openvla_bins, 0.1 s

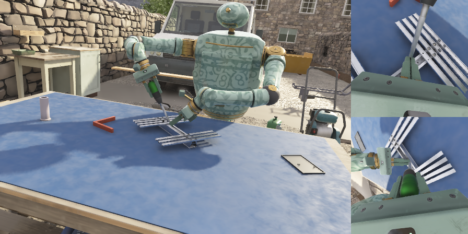R -91 -110 1186, 42 90 13, -91 42 6, 34. L -14 28 1203, -73 55 40, 29 -27 92, 2. Base. Camera 457, 9 -95 -31

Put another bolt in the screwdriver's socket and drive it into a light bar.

128 128 127 121 115 126 57 128 128 128 128 128 128 0 128 128 128
